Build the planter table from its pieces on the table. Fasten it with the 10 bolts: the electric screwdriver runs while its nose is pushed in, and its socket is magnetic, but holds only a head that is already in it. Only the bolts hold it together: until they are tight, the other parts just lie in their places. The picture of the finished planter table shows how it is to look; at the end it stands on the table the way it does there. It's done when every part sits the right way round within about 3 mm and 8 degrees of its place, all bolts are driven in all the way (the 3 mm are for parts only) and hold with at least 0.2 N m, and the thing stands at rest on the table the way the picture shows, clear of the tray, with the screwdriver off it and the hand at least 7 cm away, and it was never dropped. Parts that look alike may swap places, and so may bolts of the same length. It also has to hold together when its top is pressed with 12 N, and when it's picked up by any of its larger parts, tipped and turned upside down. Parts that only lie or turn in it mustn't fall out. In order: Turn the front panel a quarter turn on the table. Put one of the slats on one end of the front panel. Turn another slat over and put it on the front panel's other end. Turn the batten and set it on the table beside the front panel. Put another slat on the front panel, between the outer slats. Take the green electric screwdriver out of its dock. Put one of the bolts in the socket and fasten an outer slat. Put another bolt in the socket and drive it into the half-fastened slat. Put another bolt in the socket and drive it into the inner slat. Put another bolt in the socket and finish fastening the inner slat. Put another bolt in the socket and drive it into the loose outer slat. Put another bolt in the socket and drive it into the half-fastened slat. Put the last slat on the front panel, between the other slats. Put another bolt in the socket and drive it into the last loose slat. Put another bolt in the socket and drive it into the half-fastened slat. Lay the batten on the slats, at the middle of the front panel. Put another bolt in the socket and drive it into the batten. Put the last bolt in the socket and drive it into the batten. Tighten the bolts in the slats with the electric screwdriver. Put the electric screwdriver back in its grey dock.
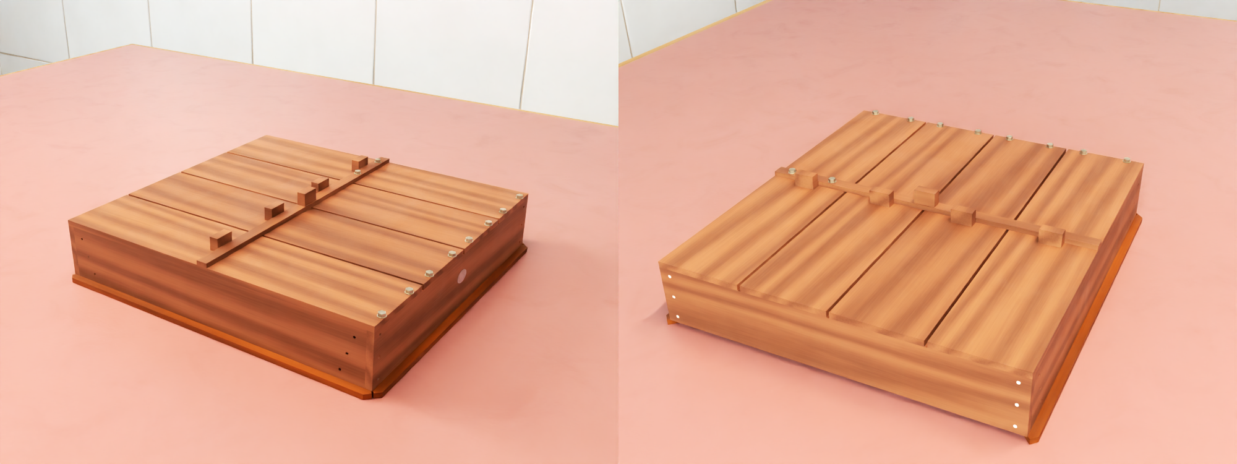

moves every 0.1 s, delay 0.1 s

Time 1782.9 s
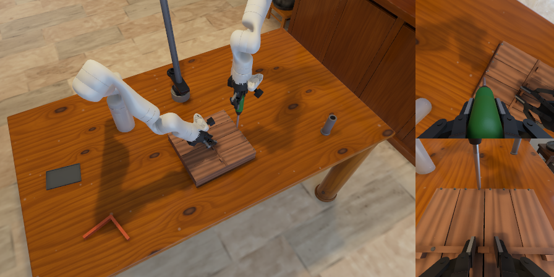C555 R507783447555577532550500413031e418658410 L536746469502600500445501417036e560630534

L509478500
R500499500 L520478500
R500497500 L533483500
R500492500e501490510 L546490501
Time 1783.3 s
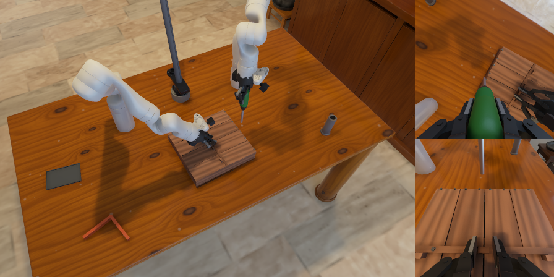C555 R507783447555577532550500413026e418658411 L542738469502600500445501417036e559629539

R500487500 L553493502
R500482499 L556496503
R498479498 L553495503500500501500
R491479497 L552495503e513502503
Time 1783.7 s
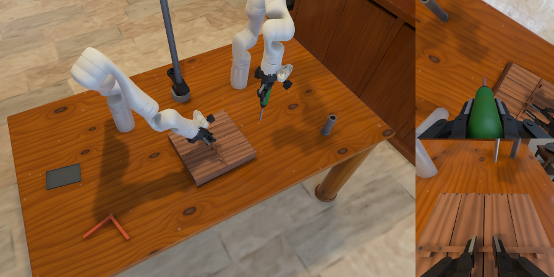C555 R507776447555577532550500413026e417652417 L565735470501600500445501417036e561628543

R481482494 L553496503
R469484490e474483519 L553497503
R460484488 L553496503
R456485486 L553496504499500500500
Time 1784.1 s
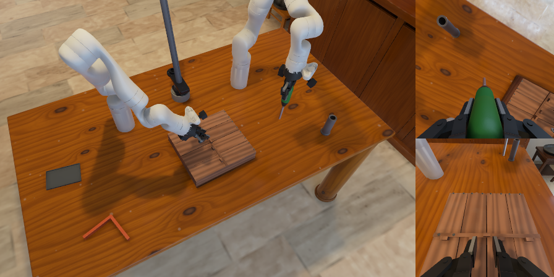C555 R497768444555577532550500413026e410644427 L588734471500600500445500417036e567629543

R454485486 L554496504
R453486486 L555496503
R452487487 L554497503500500500500
R454488487e481491523 L554496503
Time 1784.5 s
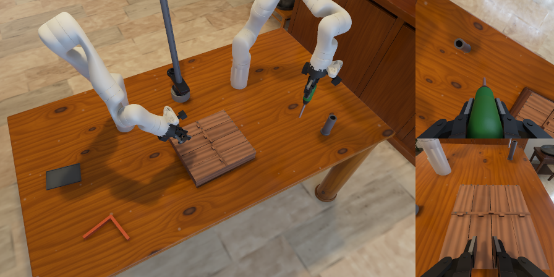C555 R477762438556577531550499413026e396637437 L612732472500600499444499417036e576632541

R455487486 L553495503e532513494
R455487485 L552494502
R454487484 L552496502500500500500
R453487484501499500500 L545499502
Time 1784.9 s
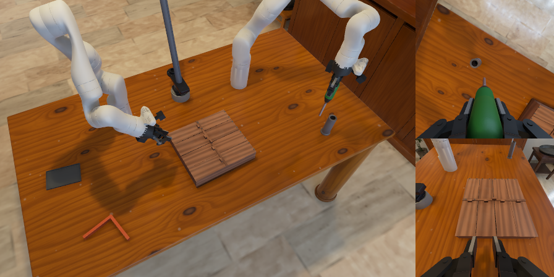C555 R457755432556577531550499413026e388633448 L635730473499600499444499417036e589637538

R452487483 L536502502
R456488485 L523503500
R462488487 L511502499499500500500
R473491491 L503501499
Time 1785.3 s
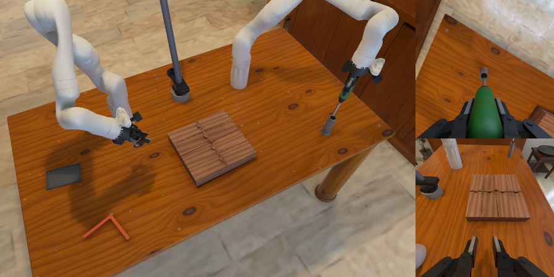C555 R438750426556577532550499413026e383632454 L648732474499600499444499417036e599643535

R484496494
R493499497
R498500499
hold
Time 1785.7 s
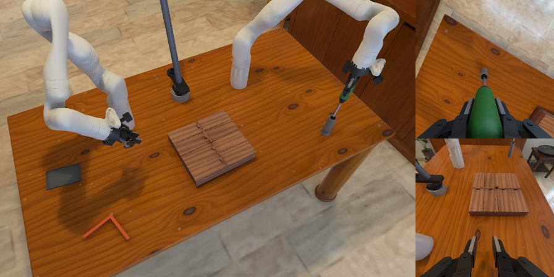C555 R431748424556577532550500413026e381632455 L649732474499600499445498417036e600644535

hold
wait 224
L501500500
L501503500
L501509500
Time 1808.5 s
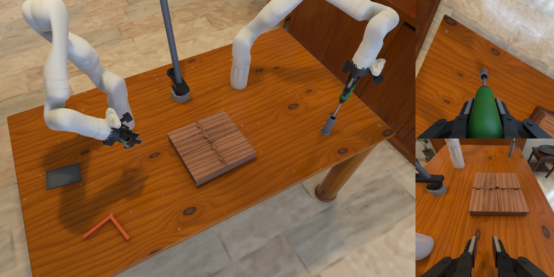C555 R431748424555577532550500414026e381632454 L649732473499600498444498417036e600644535

L501514501
L501520501
L501524500
L500527499
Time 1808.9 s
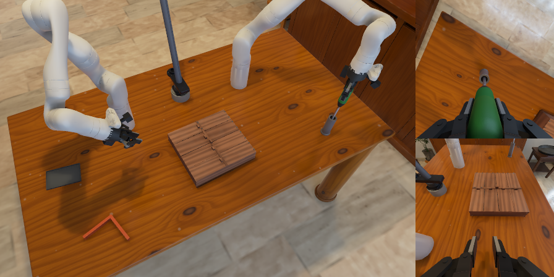C555 R431748424555577532550500414026e381632454 L649740474499600499444498417036e601644535

L500527499
L500527499
L499526500
L499521499
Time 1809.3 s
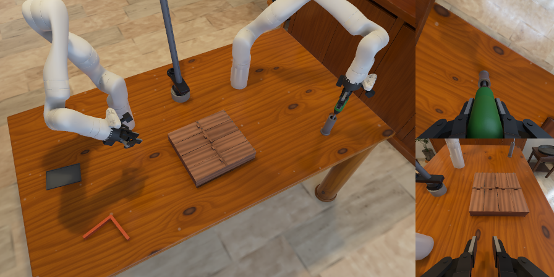C555 R431748424555577532550500414026e381632454 L649752473499600499445498417036e604647533

L500517499e506505499
L500512500
L500508501
L500506500
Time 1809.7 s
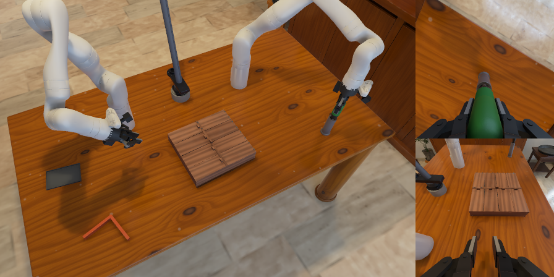C555 R431748424555577532550500414026e381632454 L649760473499600499444498417036e606649532

L500506501
L500504500
L501502499
hold
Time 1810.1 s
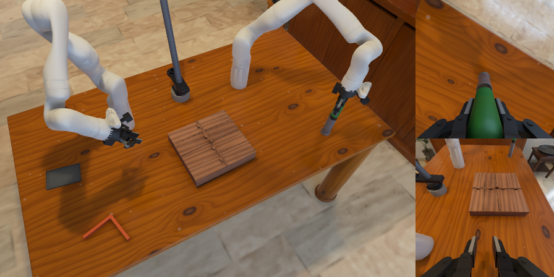C555 R431748424555577532550500414026e381632454 L649762474498600499445498417036e607649532

hold
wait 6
L501502499500500499526
hold
hold
